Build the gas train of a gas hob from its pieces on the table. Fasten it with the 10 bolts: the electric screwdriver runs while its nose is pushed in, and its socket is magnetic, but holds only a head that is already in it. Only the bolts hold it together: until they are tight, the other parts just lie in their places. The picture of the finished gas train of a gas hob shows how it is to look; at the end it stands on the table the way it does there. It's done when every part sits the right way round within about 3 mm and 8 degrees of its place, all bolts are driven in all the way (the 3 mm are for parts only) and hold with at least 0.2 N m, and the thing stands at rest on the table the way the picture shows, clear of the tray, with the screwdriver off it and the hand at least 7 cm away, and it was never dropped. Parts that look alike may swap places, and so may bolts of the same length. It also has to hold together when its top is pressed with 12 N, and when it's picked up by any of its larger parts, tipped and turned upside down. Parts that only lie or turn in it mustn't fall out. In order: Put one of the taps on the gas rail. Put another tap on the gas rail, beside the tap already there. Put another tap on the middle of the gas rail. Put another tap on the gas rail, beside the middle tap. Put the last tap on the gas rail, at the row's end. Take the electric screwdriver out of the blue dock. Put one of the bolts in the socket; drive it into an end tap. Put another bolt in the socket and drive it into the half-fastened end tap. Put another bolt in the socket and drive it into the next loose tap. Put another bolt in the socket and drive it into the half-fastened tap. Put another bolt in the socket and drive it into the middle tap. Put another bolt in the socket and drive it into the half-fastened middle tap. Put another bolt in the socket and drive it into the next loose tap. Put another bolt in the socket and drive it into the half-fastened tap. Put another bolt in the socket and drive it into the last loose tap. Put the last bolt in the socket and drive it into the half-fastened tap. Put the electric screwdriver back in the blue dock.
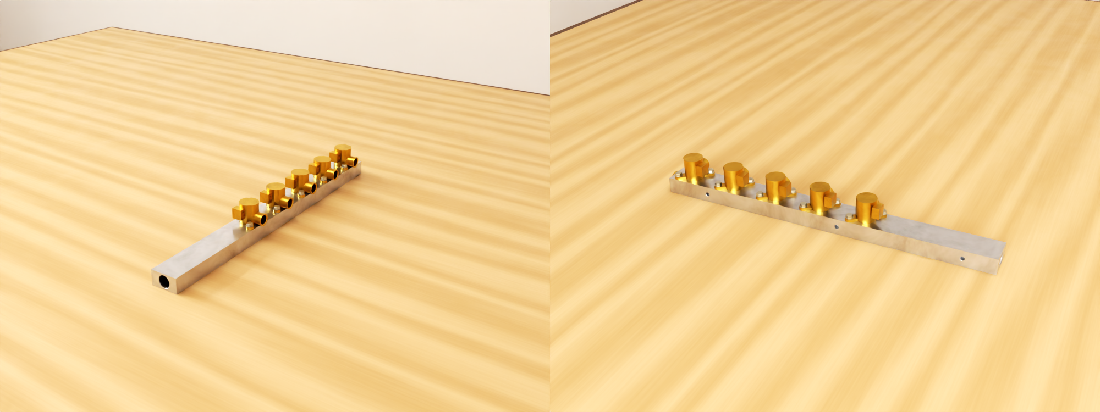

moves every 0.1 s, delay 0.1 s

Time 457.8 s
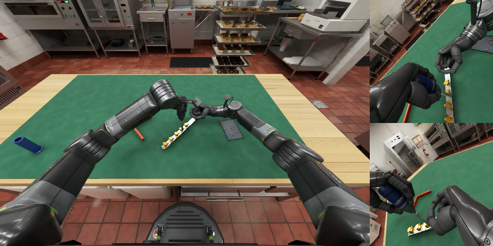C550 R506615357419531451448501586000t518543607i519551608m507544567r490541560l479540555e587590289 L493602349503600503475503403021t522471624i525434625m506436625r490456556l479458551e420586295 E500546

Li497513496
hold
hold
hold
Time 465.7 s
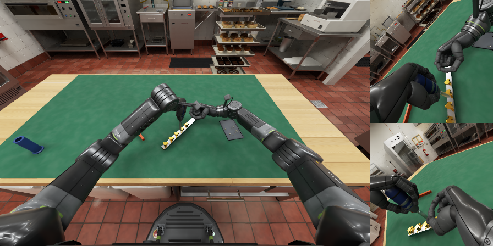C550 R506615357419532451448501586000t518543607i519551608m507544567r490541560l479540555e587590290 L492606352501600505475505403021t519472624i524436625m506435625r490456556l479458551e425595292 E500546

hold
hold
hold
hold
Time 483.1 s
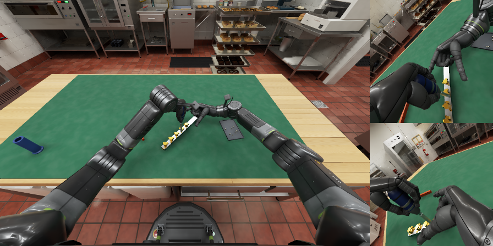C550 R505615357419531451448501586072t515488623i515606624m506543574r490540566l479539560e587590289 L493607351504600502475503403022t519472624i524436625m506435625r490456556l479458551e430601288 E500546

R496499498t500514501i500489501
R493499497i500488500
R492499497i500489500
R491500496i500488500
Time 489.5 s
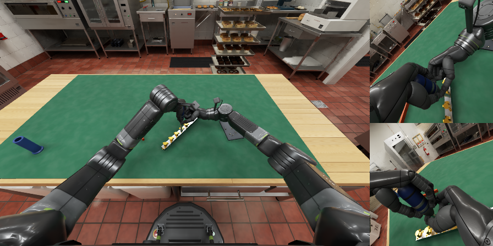C550 R493614351419532451448501586007t515531623i516561624m506545563r490543556l478542551e585594288 L493607351504600502475503403022t519472624i523436625m506435625r490456556l479458551e429600288 E500546

R500501500t504528488 L499511498
R500501500 L499512499
L499511499
R500498500
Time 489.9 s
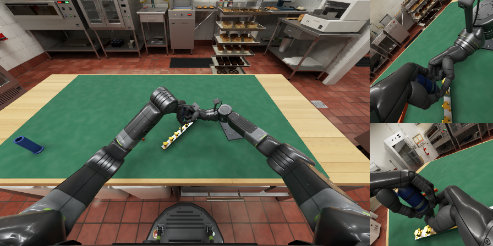C549 R500619357419532451449501586007t514531623i516561624m506545563r490543556l478542551e591598293 L500612357504600503474504403021t519472624i523436625m506435625r490456556l479458551e435604294 E500546

L499510498
R500499500
L499511499
hold
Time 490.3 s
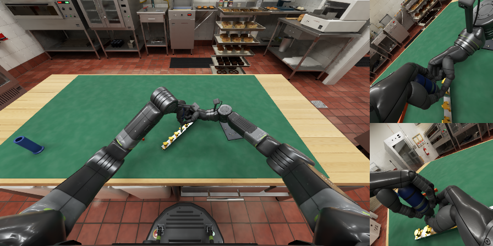C549 R500619357419532451449501586007t515531623i516561624m506545563r490543556l478542551e591598293 L500613357504600502474503403021t519472624i523436625m506435625r490456556l479458551e435604294 E500546

hold
L499511498
R499498500
R499499500 L499511498
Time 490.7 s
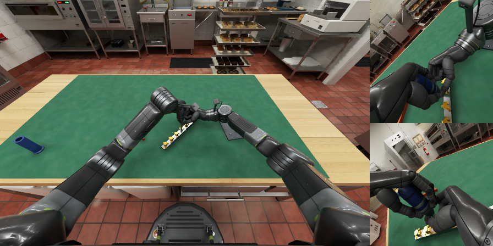C549 R500619357419532451449501586007t514531623i516561624m506545563r490543556l478542551e591598293 L500613357504600502474504403021t519472624i523436625m506435625r490456556l479458551e435604294 E500546

hold
hold
hold
hold
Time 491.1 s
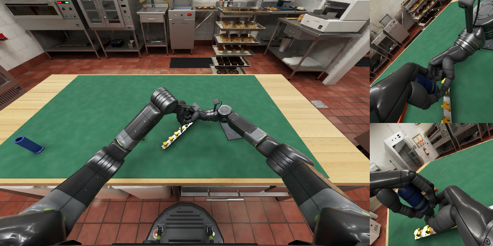C549 R500620357419532451449501586007t514531623i516561624m506545563r490543556l478542551e591598293 L500613357504600503474504403021t519472624i523436625m506435625r490456556l479458551e435604294 E500546

hold
R499499501
hold
L499511498
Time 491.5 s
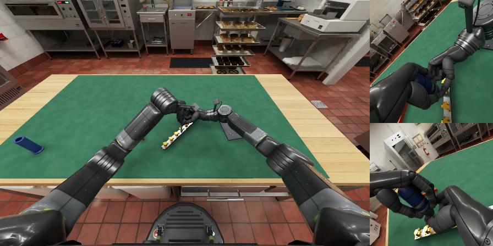C549 R500620357419531451449501586007t514530623i516561624m506545563r490543556l478542551e590598293 L500613357504600502474503403021t519472624i523436625m506435625r490456556l479458551e435605294 E500546

hold
hold
R500499500
hold
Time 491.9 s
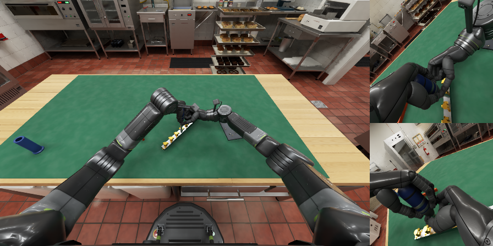C549 R500620357419532451449501586007t514530623i516561624m506545563r490543556l478542551e590598293 L500613357504600503474504403021t519472624i523436625m506435625r490456556l479458551e435605294 E500546

hold
hold
L499511498
Li498515495
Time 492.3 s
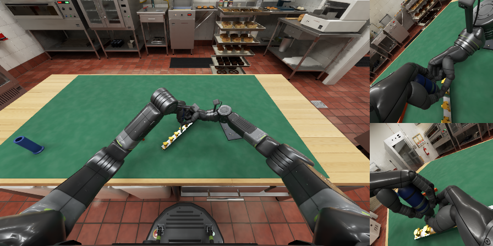C549 R500620357419532451449501586006t513532623i516560624m506545563r490543556l478542551e590598293 L500613357504600503475504403021t523471624i523435625m506437624r490456556l479458551e435605294 E500546

Rt506527489 Lt496468487
hold
hold
Rt506527489
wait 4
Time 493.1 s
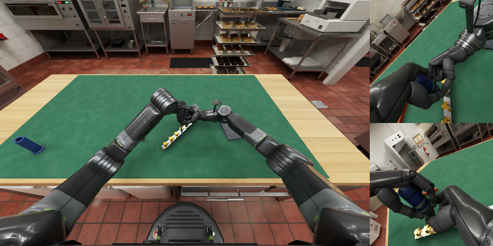C549 R500620357419532451449501586006t514532623i516560624m506545562r490543556l478542551e591598293 L500613357504600503474504403021t523472624i523435625m506436624r490456556l479458551e435605294 E500546

hold
hold
hold
hold
Rt507527489
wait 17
Rt507527489
hold
hold
hold
hold
hold
hold
hold
hold
hold
hold
hold
hold
hold
hold
hold
Rt508527489
hold
hold
hold
hold
L499510498
L500503498
R501497501 L500497498
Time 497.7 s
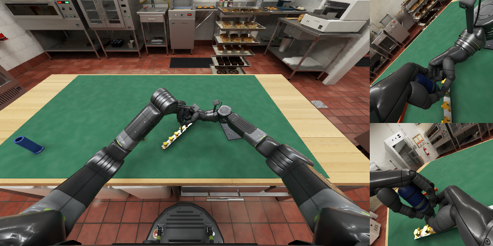C549 R500620357419532451449501586006t515532623i516560624m506545562r490543556l478542551e591599293 L500613357504600503474504403021t523471624i523435625m506436624r490456556l479458551e435605294 E500546

R501497500 L500496498
Rt506527489
hold
Rt504521493i503480492 L500499497
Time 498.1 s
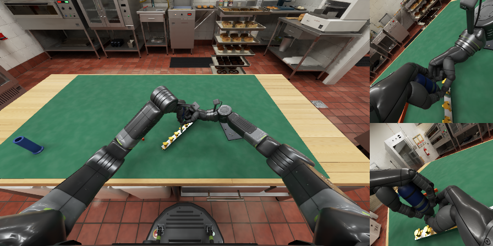C550 R493616351419531451448501586006t516531623i516560624m506545562r490543556l478542551e584595287 L493609351504600502475503403021t522471624i523435625m506436625r490456556l479458551e429600288 E500546

Rt502507498i501493498
R501500500t501500500i500501500
Rt501499500
Rt500499500i500502500
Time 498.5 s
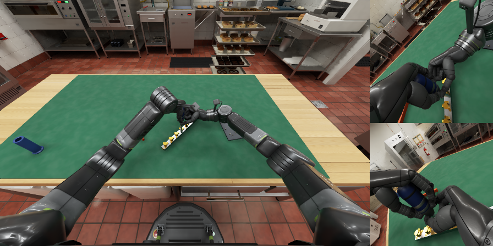C550 R493616351419531451448501586009t516529623i516561624m506545562r490543556l478542551e584595287 L493609351504600502475503403021t522471624i523435625m506436625r490456556l479458551e429601288 E500546

Rt500499500i500502500
Rt500495499i500506500m500500502r500499501l500499501
Rt500492500i500509501m500499506r500499502
Ri499508501m500498507r500498506l501498505
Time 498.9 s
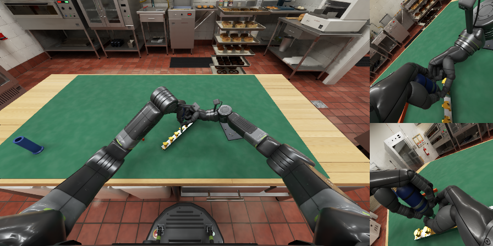C550 R493616351419531451449501586013t516526623i516564624m506545563r490543556l478542551e584595287 L493609351504600502475503403021t522471624i523435625m506436625r490456556l479458551e429601288 E500546

Rt499496501i499505501m500499507r500499504l500499503
Rt499499501i499503500m500500506r500497504l501498506
R500502499501501499500r500499505
R501506500501501496500l501499504
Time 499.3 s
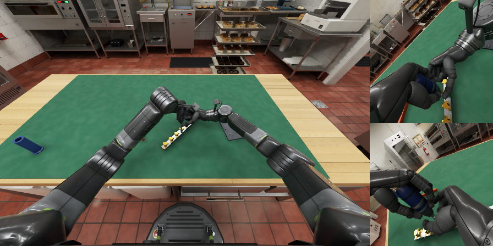C550 R493616351419532451449501586023t515520624i515573625m506543572r490540562l479539556e584595287 L493609351504600502475503403021t522471624i523435625m506436625r490456556l479458551e429601288 E500546

R505510502502501492500r500501503
R509512505503502489500m500500501 Lt499468487
R514513508503502487500
R517512510503502486500
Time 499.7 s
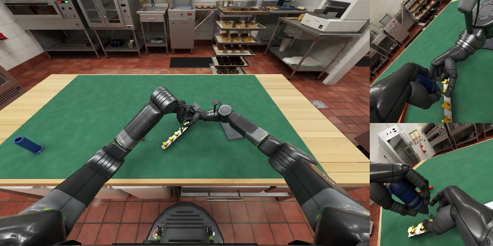C550 R496621353422542454451504587024t515520624i515573625m506543574r490540566l479539559e586592288 L493609351504600502475503403021t522471624i523435625m506436625r490456556l479458551e429601288 E500546

R518512511503502486500
R515513508503502488500
R510514505503501492500
R505515502e498499502
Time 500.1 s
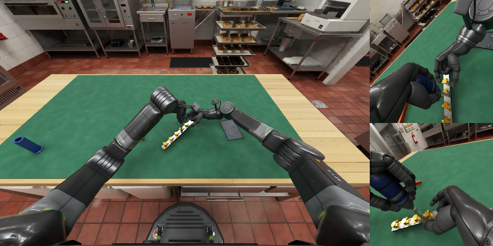C550 R502627357429556457454509588024t515520624i515573625m506543574r490540566l479539559e588588290 L493609351504600502475503403021t522471624i523435625m506436625r490456556l479458551e429601288 E500546

R501514499500500498500
R501511499
R501507499
R501506500
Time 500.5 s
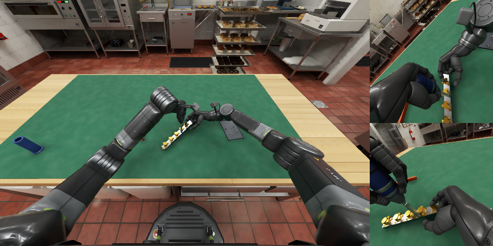C550 R504632358431559458454509589023t515520624i515573625m506543574r490540566l479539559e587588290 L493609351504600502475503403021t522471624i523435625m506436625r490456556l479458551e429601288 E500546

R501506500
R501506500
hold
Ri497504501
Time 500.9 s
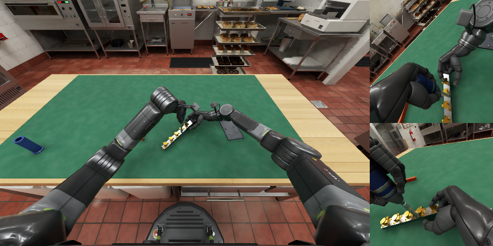C550 R504633359430559458454508589022t515520624i517570625m506543574r490540566l479539559e586589291 L493609351504600503475503403021t522471624i523435625m506436625r490456556l479458551e429601288 E500546

hold
Ri496506501
hold
Ri495507501
Ri495508501
hold
Ri495509500 Lt500468487
hold
Ri495510500 Lm499517492
hold
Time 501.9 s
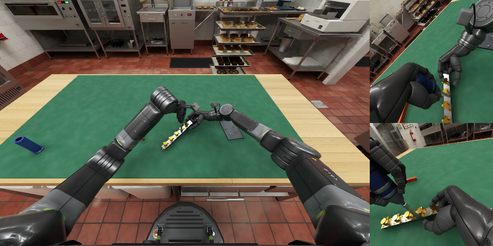C549 R511636364430558459455508589022t515520624i515570625m506543574r490540566l479539559e593592296 L500612357504600503474503403021t522471624i523435625m506436625r490456556l479458551e436604294 E500546

Ri495511500
Lm500516493
Ri495512500 Lt499468487
L500499500
Ri495513501 L500499501
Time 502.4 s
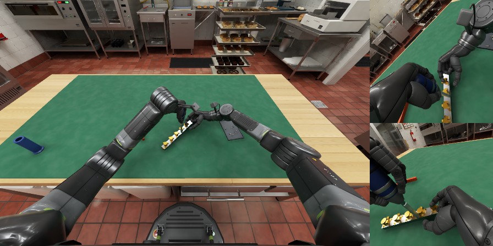C549 R511636364430558459455508589022t515520624i515571625m506543574r490540566l479539559e593592296 L500612357504600503474503403021t523471624i523435625m504436625r490456556l479458551e435604294 E500546

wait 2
Ri495513500
Ri496514500 L499498500
L499497500
hold
Ri495515500 L499496500
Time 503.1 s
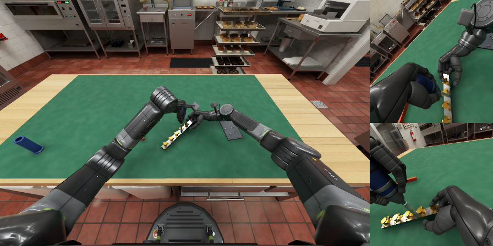C549 R511636364430558459455508589023t515520624i515571625m506543574r490540566l479539559e593592296 L500612357504600502474503403021t523471624i523435625m504436625r490456556l479458551e436604294 E500546

hold
L499495500
Ri495516500
L499496500
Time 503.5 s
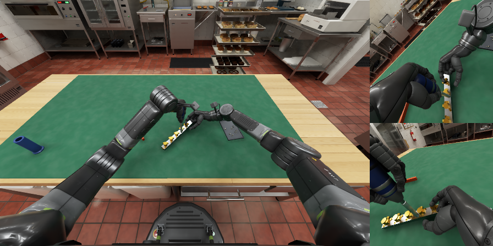C549 R511636364430558459455508589023t515520624i515572625m506543574r490540566l479539559e593592296 L500611357504600502474503403021t523471624i523435625m504437625r490456556l479458551e435604295 E500546

Ri495516500 Lt498468487
L500495501
L500493501
R501505500i494517500 L500486500
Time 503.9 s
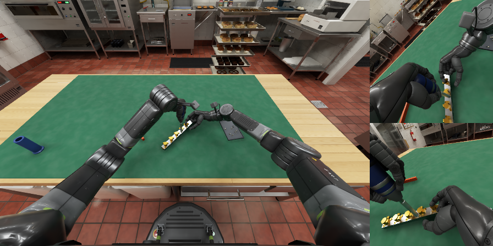C549 R511636364430558459455508589023t515520624i515572625m506543574r490540566l479539559e593592296 L500610357504600502474503403021t522471624i523435625m504436625r490456556l479458551e436603295 E500546

R501502499 L499480500e496486510
R501495500 L499472500e492477515
R501488501 L498467500
R500483501i497507499 L499463499e500476516
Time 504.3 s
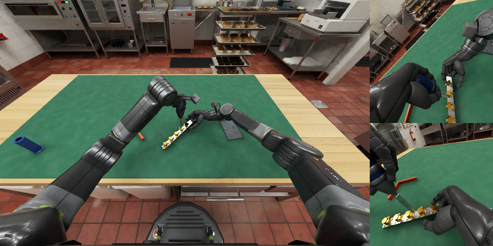C549 R511634364431559459455509589031t515520624i512587626m506543574r490540566l479539559e594591296 L500600357504600502474503403021t522471624i523435625m504436625r490456556l479458551e434596300 E500546

R500480499i502490500 L500462498e497472516
R501486498i503486500 L500465498
Ri502488500 L500470499e500478511
R499498499i501494500 L500479499
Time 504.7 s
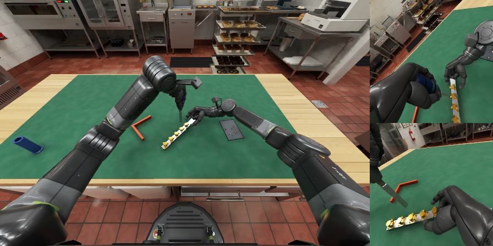C550 R504625358431559458455510589025t515520624i514576626m506543574r490540566l479539559e590585291 L493584351504600502475503403021t522471624i523435625m504436625r490456556l479458551e427583299 E500546

L499484499
hold
L500495499
hold
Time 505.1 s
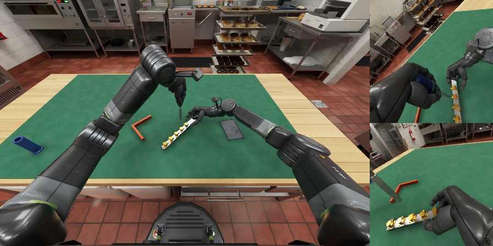C550 R504625358431559458455510589024t515520624i515574626m506543574r490540566l479539559e590585291 L493580351504600502475503403021t522471624i523435625m504436625r490456556l479458551e428580300 E500546

hold
Lm501516493
hold
hold
hold
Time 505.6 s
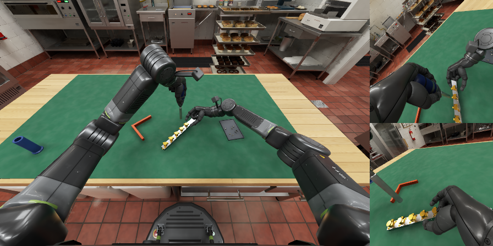C550 R504625358431559458455510589024t515520624i515574626m506543574r490540566l479539559e590585291 L493580351504600502475503403021t522471624i523435625m505436625r490456556l479458551e428580300 E500546

hold
hold
hold
hold
hold
hold
hold
hold
hold
hold
hold
hold
hold
Li498516495
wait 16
Li497516494
hold
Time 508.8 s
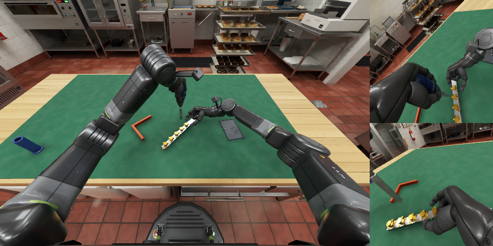C550 R504625358431559458455510589024t515520624i515574626m506543574r490540566l479539559e590585291 L493580351504600502475503403021t522472624i524435625m506436625r490456556l479458551e428580300 E500546

hold
hold
hold
hold
hold
hold
hold
hold
Lm500516492
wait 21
Lt497468487
hold
hold
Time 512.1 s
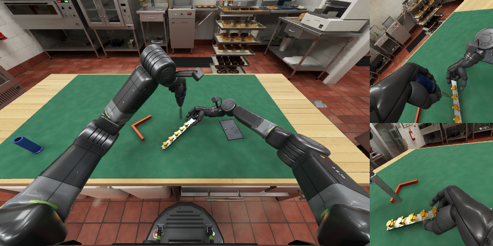C550 R504625358431559458455510589024t515520624i515574626m506543574r490540566l479539559e590585291 L493580351504600502475503403021t522472624i523435625m506436625r490456556l479458551e428580300 E500546

Lt498468487i498515495
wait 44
L498499499
L497501501
L494505504
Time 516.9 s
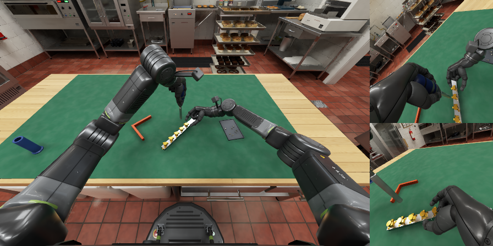C550 R504625358431559458455510589024t515520624i515574626m506543574r490540566l479539559e590585291 L492580351504600502475503403021t522472624i522435625m506436625r490456556l479458551e427580300 E500546

L491510507
L488514510
L485518514
L484520516
